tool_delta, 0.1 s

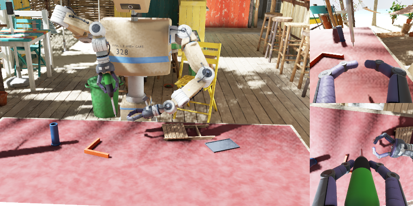R -225 568 1590, 16 99 -1, 98 -17 -5, 29, tips 0 -23 146, 0 22 146. L -143 722 1601, -95 29 13, 14 0 99, 12, tips 0 15 130, 0 -14 131. Base. Camera 828, 0 37 93, 100 0 0

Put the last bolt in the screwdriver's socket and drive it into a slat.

R483477495512500500485t500522492i500470487 L507507496493495502501t500501500i500500500 B500500500
